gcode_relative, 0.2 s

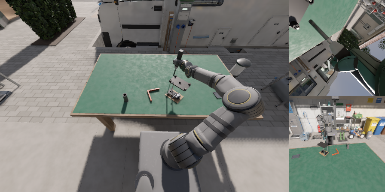R 679 -97 356, 90 -41 -15, 39 91 -16, 0, tips 30 52 87, 16 29 62, 5 28 61. Base. Head 1 55. Camera 12 160 799, 57 1 -82, 2 -100 0

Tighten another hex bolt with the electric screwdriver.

G91 G1 X10.9 Y-15.6 Z-1.0 A0.4 B-0.3 C-3.0 S0.0
